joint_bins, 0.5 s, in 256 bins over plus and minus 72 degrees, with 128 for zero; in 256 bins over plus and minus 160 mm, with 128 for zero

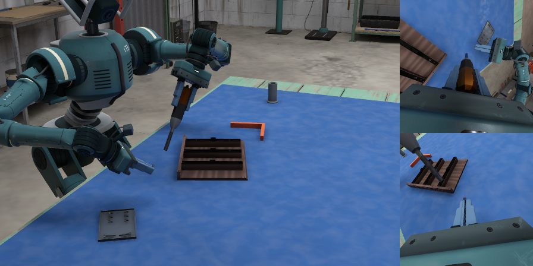R joints 55 71 -61 102 -60 48 -48, 493 -235 92, 33 75 -58, 88 -46 -10, 2. L joints 92 15 -70 81 -79 80 46, 483 -74 239, 0 -54 -84, -38 -78 50, 32. Torso joints 274. Base. Camera 1478 -1224 747, -58 73 -37, 78 62 -1

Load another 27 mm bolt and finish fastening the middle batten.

121 126 135 131 134 123 93 0 125 126 130 127 129 122 130 0 128 128 128 128
